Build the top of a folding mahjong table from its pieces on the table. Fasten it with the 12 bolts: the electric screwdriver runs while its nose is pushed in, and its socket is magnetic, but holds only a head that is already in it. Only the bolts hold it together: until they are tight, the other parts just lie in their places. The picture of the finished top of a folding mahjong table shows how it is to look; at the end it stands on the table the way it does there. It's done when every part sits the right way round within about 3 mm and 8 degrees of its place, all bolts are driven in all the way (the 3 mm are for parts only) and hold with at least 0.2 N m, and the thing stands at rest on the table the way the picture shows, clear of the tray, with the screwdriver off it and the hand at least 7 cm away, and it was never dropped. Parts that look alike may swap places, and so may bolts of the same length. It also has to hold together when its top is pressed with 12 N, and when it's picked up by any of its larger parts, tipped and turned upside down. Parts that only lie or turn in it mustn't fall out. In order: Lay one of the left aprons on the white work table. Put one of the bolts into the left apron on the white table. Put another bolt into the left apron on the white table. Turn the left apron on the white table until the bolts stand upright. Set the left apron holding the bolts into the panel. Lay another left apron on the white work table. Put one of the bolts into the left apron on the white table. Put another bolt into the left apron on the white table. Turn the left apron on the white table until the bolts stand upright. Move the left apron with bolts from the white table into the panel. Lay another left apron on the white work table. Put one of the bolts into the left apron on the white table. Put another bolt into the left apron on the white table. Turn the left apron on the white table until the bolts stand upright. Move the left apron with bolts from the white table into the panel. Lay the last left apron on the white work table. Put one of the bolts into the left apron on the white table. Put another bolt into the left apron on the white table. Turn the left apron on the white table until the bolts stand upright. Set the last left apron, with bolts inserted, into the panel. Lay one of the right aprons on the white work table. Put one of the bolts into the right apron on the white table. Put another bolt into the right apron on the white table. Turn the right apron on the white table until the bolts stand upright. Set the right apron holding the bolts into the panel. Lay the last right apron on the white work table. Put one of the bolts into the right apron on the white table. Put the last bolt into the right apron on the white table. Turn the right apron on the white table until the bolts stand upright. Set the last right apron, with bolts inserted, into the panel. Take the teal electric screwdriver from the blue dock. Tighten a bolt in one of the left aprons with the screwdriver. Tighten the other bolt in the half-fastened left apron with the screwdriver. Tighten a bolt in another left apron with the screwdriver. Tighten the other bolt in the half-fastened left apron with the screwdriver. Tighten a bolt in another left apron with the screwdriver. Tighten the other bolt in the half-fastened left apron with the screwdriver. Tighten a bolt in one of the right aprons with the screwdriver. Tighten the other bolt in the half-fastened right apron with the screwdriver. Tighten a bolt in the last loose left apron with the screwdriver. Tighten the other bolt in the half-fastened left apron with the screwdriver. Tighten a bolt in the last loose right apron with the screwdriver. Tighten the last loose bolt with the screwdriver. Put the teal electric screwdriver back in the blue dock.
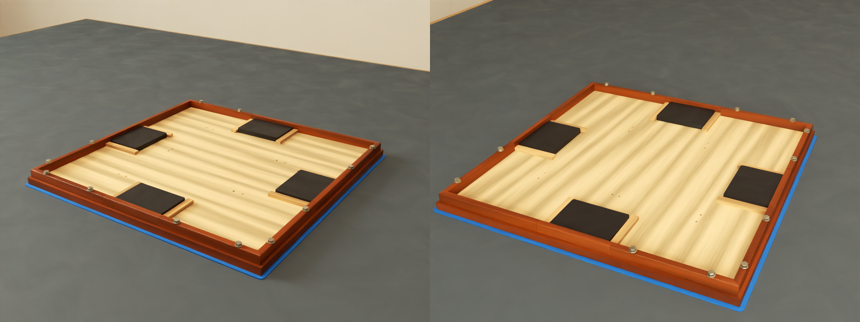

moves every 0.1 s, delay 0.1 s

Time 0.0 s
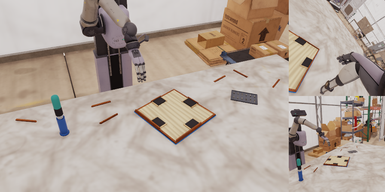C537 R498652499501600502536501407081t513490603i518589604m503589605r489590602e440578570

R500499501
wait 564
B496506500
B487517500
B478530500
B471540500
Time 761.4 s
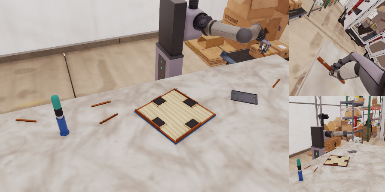C537 R708702653499600501600501497002t513530606i520544606m506545606r492536548e643645592

R509492444500528500500
R510498439499530500500
R510501437499532500500
R510500437499531500500
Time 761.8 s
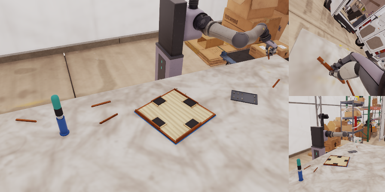C537 R712699632499600501592501461002t513530605i520544606m506545606r492536548e636652587

R509500438499531500500
R508499445500528500500
R507499454500524500500
R505499467499517500500
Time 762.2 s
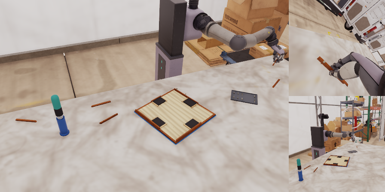C537 R715700612499600502574502432002t513530605i520544606m506545606r492536548e634654586

R503499478499511500500
R501499488499506500500
hold
R500499499i500499499
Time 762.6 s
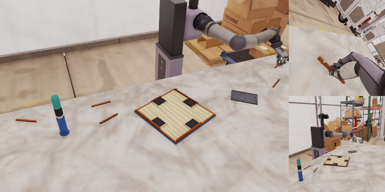C537 R716700606499600501566502425002t513530605i520544606m506545606r492536548e634654586

hold
Rt501512496
hold
hold
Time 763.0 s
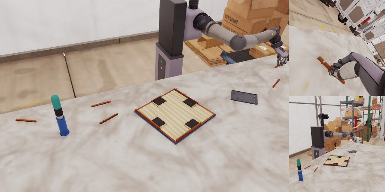C537 R716700606499600501566501425002t513530605i521544606m506545606r492536548e634654586

B499500500
B498500500
B496500500
B495500500
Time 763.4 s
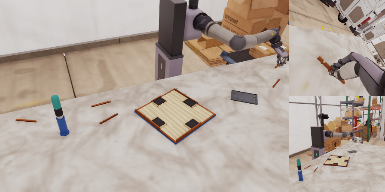C537 R716700606499600501566501425002t513530605i521544606m506545606r492536548e633654586

B494500500
B493500500
B492500500
B491500500
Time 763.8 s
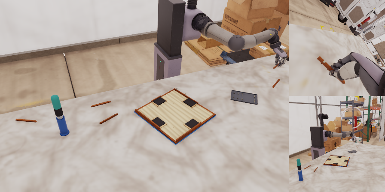C537 R713700605499600501566501425002t513530605i521544606m506545606r492536548e630654585

B490500500
B490500500
Rt502512496 B489500500
B489500500
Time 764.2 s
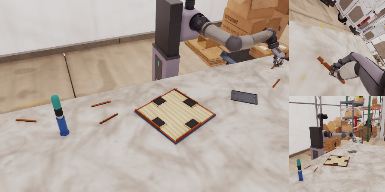C537 R709700603499600501566501425001t513530605i521544606m506545606r492536548e626654583

B489500500
B489500500
Ri499498499 B489500500
B490500500
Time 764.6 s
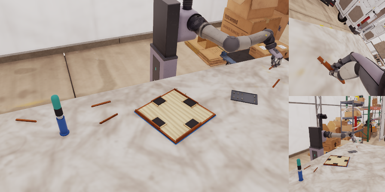C537 R705700601499600501566501425001t513530605i520544606m506545606r492536548e622654581

B491501499
B491501499
B492500500
B493500500
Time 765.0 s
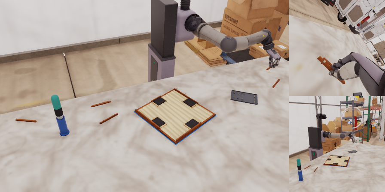C537 R701699600499600501566501425001t513530605i520544606m506545606r492536548e618654580

B494500500
B495500500
B497500500
B498500500
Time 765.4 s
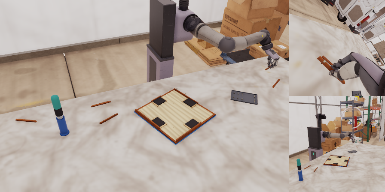C537 R699700599499600501566501425001t513530605i520544606m506545606r492536548e616654579

hold
B499500500
B498500500
B497500500
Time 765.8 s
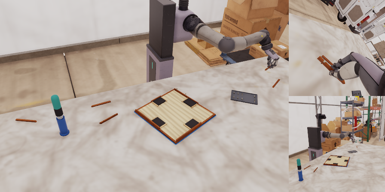C537 R699700599499600501566501425001t513530605i520544606m506545606r492536548e616654579

B496500500
B495500500
B493500500
B492500500
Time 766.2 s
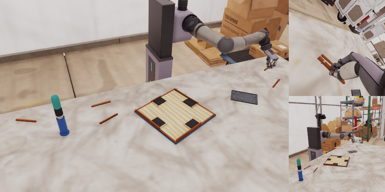C537 R697700598499600501566501425001t513530605i520544606m506545606r492536548e614654578

B491500500
Rt501512496 B491500500
B490500500
B490500500
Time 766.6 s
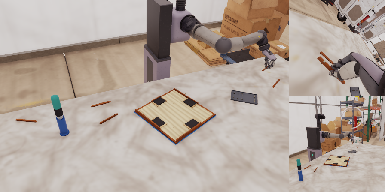C537 R693700597499600501566501425001t513530605i520544606m506545606r492536548e610654577

B489500500
B489500500
B489500500
B490500500
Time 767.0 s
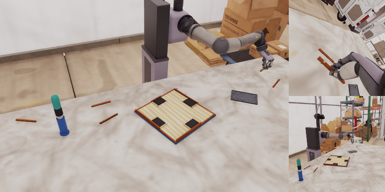C537 R689700595499600501566501425001t513530605i520544606m506545606r492536548e607654576

B490500500
B490500500
B490500500
B491500500
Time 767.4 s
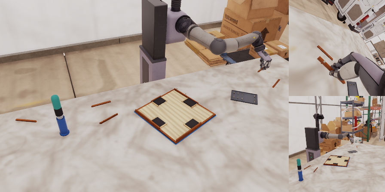C537 R685700593499600501566501425001t513530605i520544606m506545606r492536548e602654574

B493500500
B494500500
B495500500
B496500500
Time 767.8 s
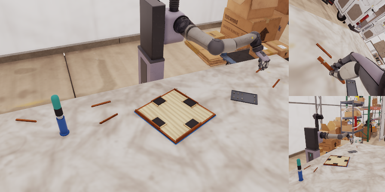C537 R682700592499600501566501425001t513530605i520544606m506545606r492536548e600654573

B497500500
hold
B499500500
B499500499
